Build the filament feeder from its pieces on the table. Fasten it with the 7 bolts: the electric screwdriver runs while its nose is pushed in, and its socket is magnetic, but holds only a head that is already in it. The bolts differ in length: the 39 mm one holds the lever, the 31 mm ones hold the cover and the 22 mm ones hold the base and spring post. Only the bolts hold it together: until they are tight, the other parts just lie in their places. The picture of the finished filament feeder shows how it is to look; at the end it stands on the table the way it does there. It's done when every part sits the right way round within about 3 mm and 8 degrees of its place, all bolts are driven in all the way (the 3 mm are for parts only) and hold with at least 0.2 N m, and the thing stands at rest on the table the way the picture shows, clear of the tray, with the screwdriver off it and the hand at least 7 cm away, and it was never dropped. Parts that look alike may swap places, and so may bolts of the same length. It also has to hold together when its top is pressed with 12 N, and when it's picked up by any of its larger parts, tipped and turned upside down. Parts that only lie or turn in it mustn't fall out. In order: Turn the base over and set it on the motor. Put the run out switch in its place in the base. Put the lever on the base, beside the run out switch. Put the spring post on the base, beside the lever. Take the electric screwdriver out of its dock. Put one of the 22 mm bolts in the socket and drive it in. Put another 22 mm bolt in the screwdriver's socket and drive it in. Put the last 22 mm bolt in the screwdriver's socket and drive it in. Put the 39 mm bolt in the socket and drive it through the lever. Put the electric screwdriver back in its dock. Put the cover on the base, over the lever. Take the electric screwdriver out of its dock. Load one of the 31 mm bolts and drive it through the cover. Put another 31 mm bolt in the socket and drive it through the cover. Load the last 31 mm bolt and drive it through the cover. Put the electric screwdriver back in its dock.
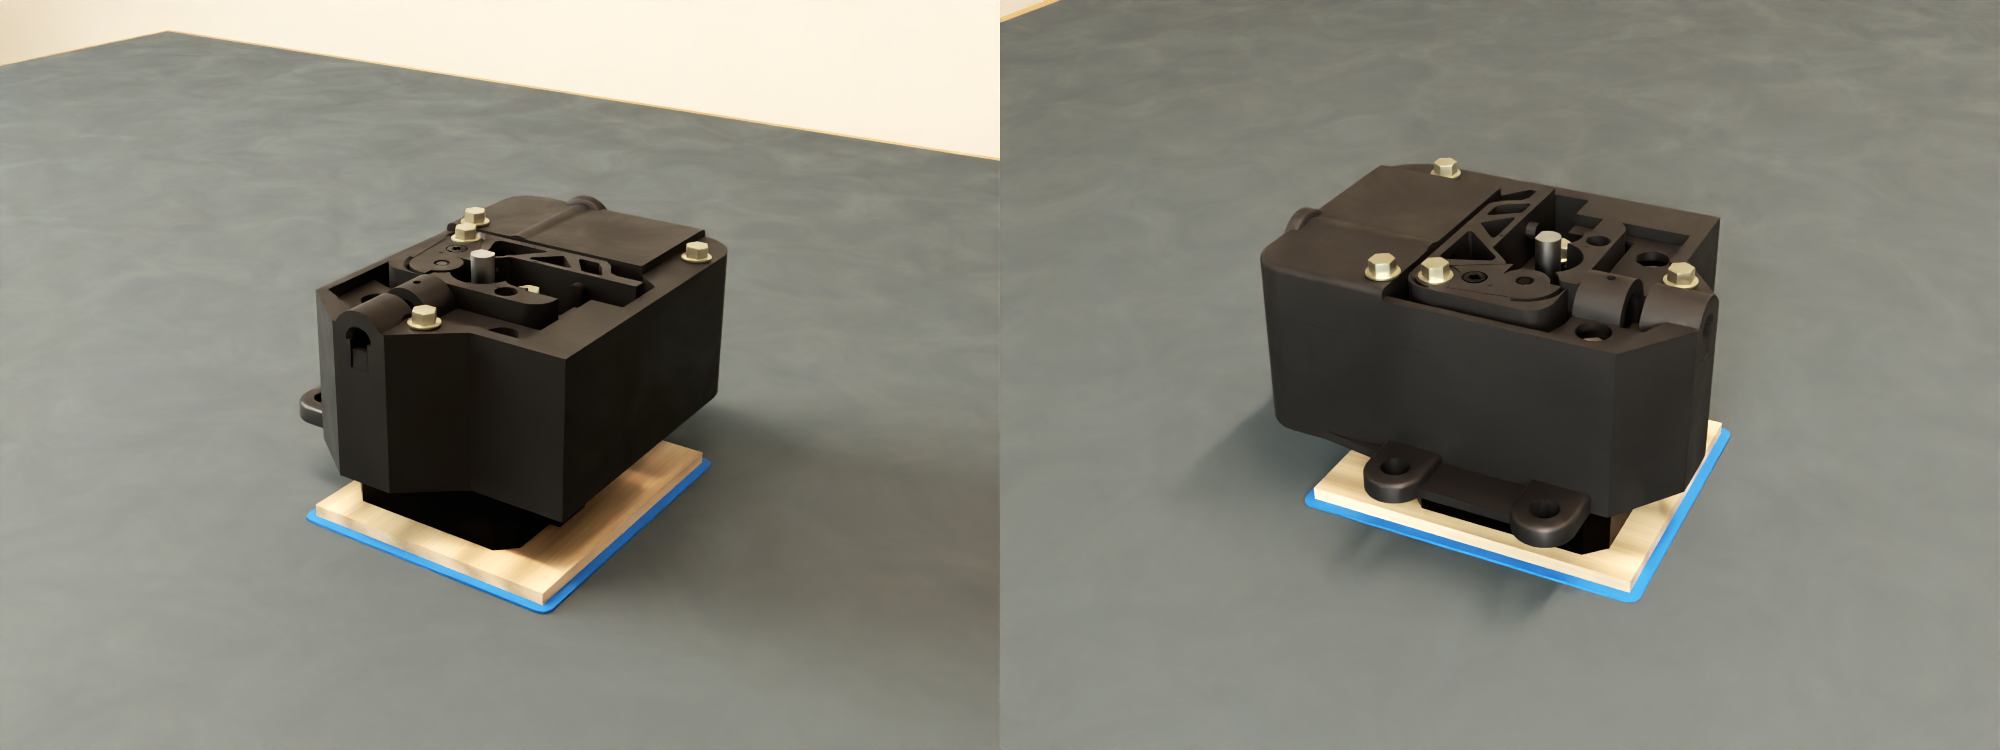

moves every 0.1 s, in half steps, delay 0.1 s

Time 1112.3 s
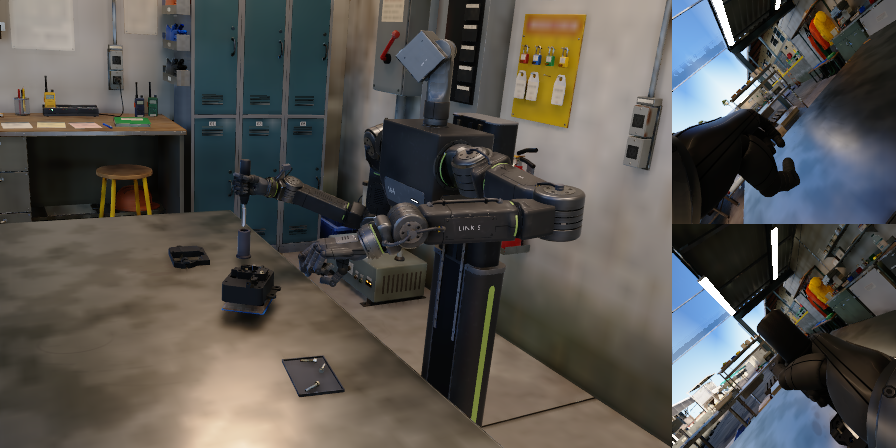C516 R433613726460493408410484540000t531554586i516529561m505527561r493524558l482523558e543641748 L498612531458591497590542506009t515476590i515445592m505463562r492466555l482467550e611575545

R507548497
R503562497502500499500m499511486r498513484
R501570497
R502568499
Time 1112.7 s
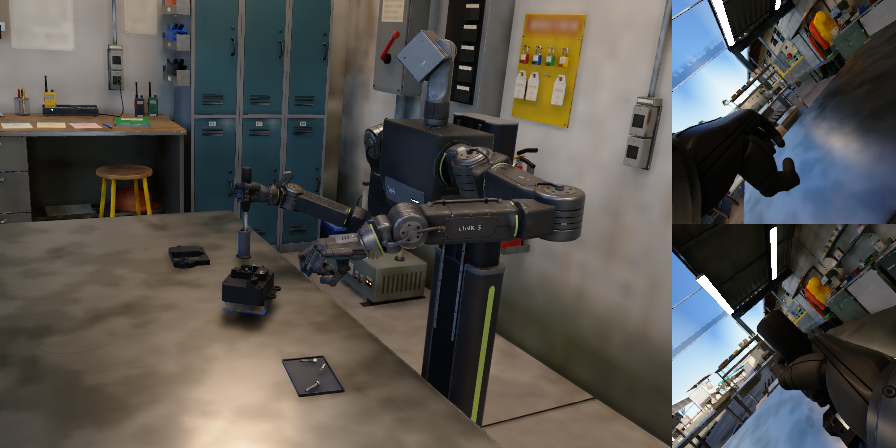C516 R434621725460494409410484541000t531554586i516529561m505527561r493524558l482523558e545643743 L498611531458591497590542506009t515476590i515445592m505463562r492466555l482467550e611575545

R503560501
R504540500m500511486
R503520501
hold
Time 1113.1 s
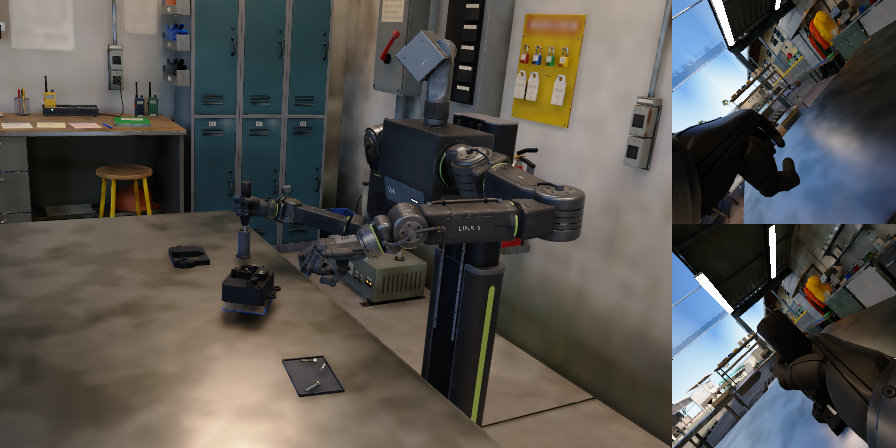C516 R434631725460493409410484541000t531554586i516529561m504527561r493524558l482523557e545646737 L498612531458591497590542506009t515476590i515445592m505463562r492466555l482467550e611575545

hold
Ri502509482l499512480
hold
R503498501
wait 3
R501502502
R501506502m500511486r499513484
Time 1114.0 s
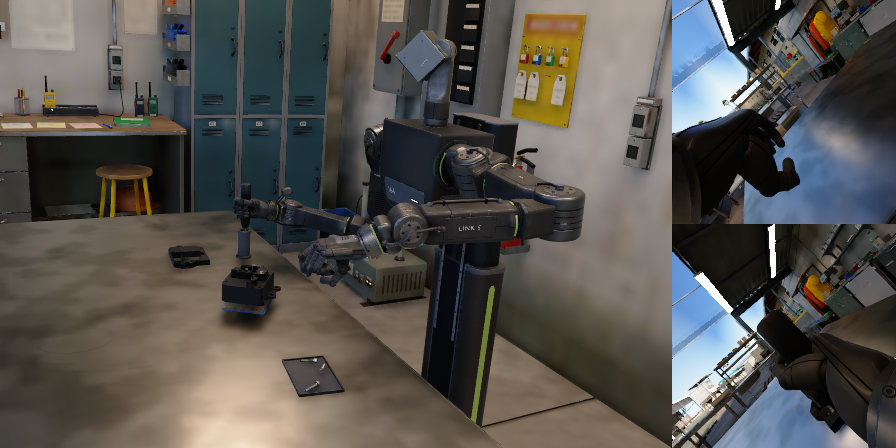C516 R435632725460494409410484541000t531554586i516529561m504527561r493524558l483523558e545646737 L498612531458591497590542506009t515476590i515445592m505463562r492466555l482467550e611575545

R501510502
R503512501
R503512501
R503510501
